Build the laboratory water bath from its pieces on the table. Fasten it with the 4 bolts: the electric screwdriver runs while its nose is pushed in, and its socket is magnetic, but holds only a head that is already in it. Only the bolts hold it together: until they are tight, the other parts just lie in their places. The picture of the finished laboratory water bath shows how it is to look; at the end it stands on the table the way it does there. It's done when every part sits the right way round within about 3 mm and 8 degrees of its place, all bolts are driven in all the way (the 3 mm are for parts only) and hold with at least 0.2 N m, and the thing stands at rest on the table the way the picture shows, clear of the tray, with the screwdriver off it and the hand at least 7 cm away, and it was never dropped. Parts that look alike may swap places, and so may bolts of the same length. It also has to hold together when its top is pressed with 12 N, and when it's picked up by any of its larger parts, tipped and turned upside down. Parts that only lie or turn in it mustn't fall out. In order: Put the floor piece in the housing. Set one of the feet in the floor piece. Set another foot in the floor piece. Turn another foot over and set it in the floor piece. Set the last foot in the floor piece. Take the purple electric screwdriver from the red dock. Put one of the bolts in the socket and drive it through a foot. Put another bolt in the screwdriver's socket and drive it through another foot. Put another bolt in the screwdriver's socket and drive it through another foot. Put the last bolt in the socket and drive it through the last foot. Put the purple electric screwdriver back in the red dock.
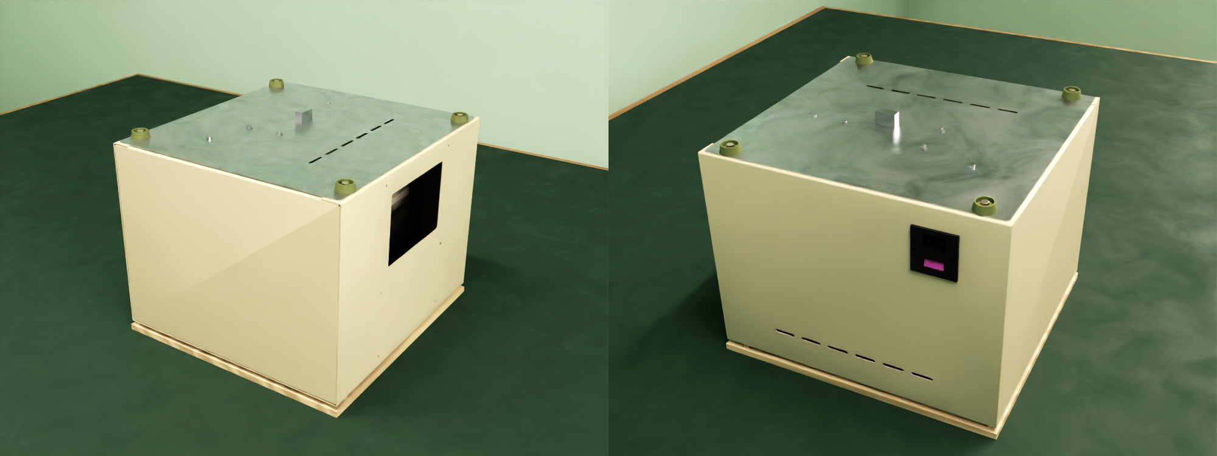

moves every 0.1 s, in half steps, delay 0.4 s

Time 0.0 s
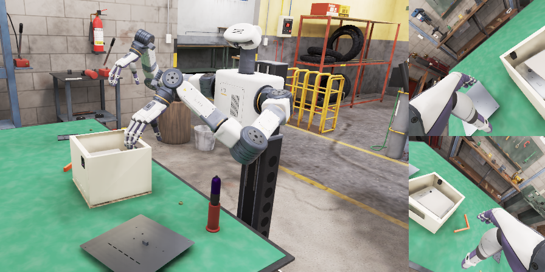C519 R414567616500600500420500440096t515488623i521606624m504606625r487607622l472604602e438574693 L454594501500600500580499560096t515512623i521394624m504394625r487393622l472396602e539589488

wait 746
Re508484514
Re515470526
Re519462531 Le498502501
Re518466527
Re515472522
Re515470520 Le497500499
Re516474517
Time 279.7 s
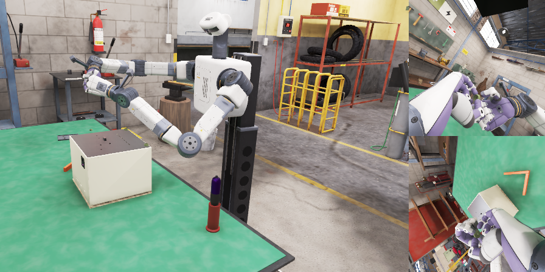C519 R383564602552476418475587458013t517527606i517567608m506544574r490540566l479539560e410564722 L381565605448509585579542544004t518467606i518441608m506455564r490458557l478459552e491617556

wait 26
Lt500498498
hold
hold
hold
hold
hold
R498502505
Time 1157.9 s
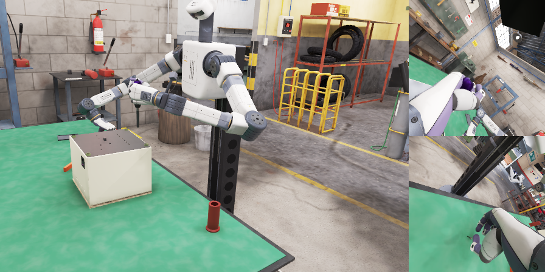C519 R381655655503599487600496497000t517536607i519558608m506543574r491540566l478539559e402589720 L433560570456491589588514545000t535436602i520462567m505463567r490467563l478469561e552593556

R501464502503540497500e501492545 Lr499489491
R503464501503540497500
R500464500501540497500 Li501494491m500491492
R500464500501540497500 Ll500492487
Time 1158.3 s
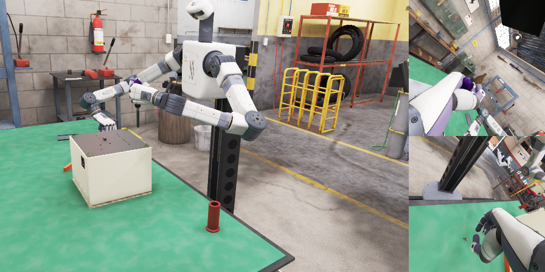C519 R381648655501599489595496470000t517536607i519558608m506543574r491540566l478539559e402589729 L433559570456491589588514545000t535436602i520462567m505463567r490467563l478469561e552593556

R500466500503540497500
R502466499503540497500
R501464497503540497500
R499464498503540497500
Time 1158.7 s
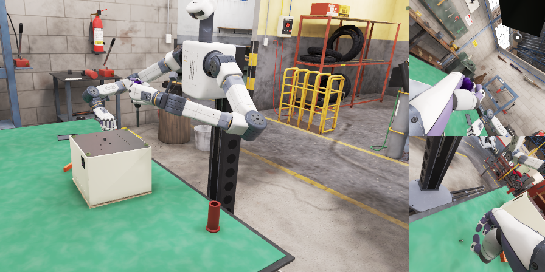C519 R381641655500600491583495445000t517536607i519558608m506543574r491540566l478539559e403588737 L433559570456491589588514545000t535436602i520462567m505463567r491467563l478469560e552593556

R500464500503540497500
R501466502501538497500
R499466503500538496500
R497466503500540496500e503482533 Ll500492488
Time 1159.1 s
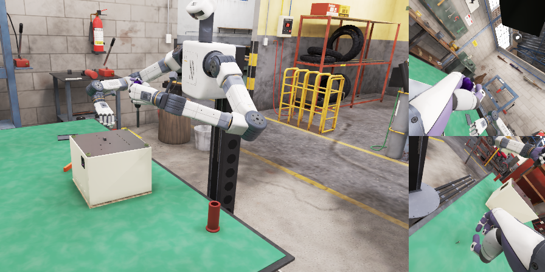C519 R381634655500600493565495424000t517536607i519558608m506543574r491540566l478539559e404586744 L433559570456491589588514545000t535436602i520462567m505463567r491467563l478469560e552593556

R498468501500540496500
R501470502501540497500
R503478501500540496500
R501484502500540496500
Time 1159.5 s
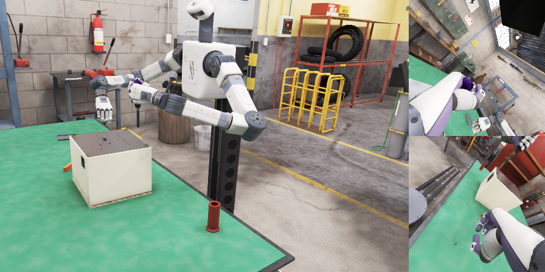C519 R381627655501600495542495409000t517536607i519558608m506543574r491540566l478539559e405584750 L433559570456491589588514545000t535436602i520462567m505463567r491467563l478469560e552593556

R499492503500540496500
R498496501500540496500
R498504501500540496500
R499510503498540496500
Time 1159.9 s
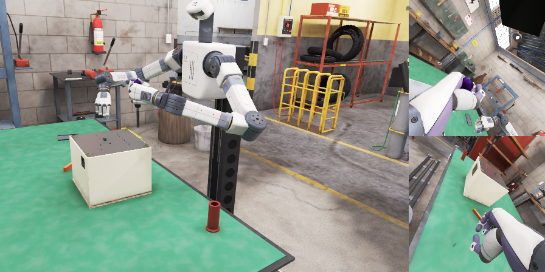C519 R381622656502600495515495401000t517536607i519558608m506543574r491540566l478539559e407582756 L433559570456491589588514545000t535436602i520462567m505463567r491467563l478469560e552593556

R499518503498540496500
R497522503498540496500
R496528502498540496500
R494532502498540496500 Lr499490490
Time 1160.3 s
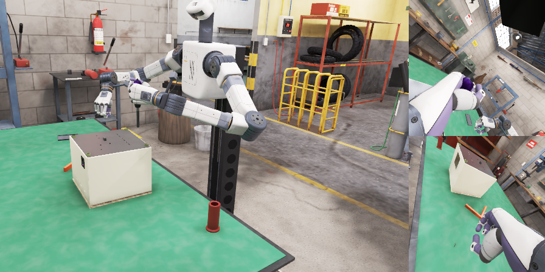C519 R380622656503600495490495401000t517536607i519558608m506543574r491540566l478539559e408581759 L433559570456491589588514545000t535436602i520462567m505463567r491467563l478469560e552593556

R496536502498540496500
R499536503498540496500 Ll501492488
R501536502498540496500
R500534500498540496500 Li500494491
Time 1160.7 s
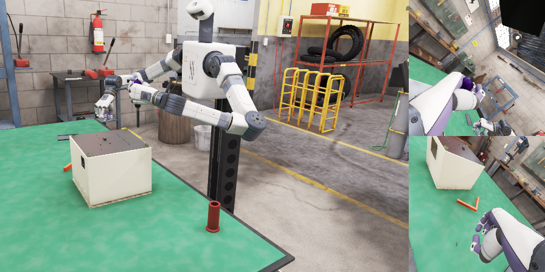C519 R379628656504600492460495408000t517536607i519558608m506543574r491540566l478539559e412585761 L433559570456491589588514545000t535436602i520462567m505463567r491467563l478469560e552593556

R498534501498540496500 Lr499489491
R500534500497540497500
R501534502497540499500
R501536502497540499500
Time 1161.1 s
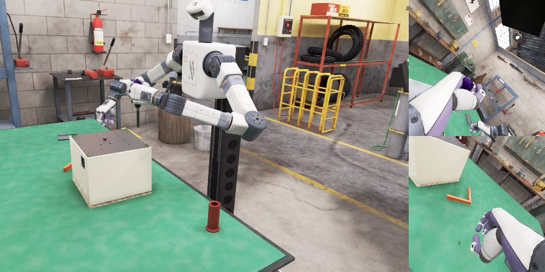C519 R379635657505599490436495423000t517536607i519558608m506543574r491540566l478539559e416591760 L433559570456491589588514545000t535436602i520462567m505463567r491467563l478469560e552593556

R499536503499540498500e525534481
R499536503497540497500 Ll500492488
R501536502497540497500
R502536499497540499500
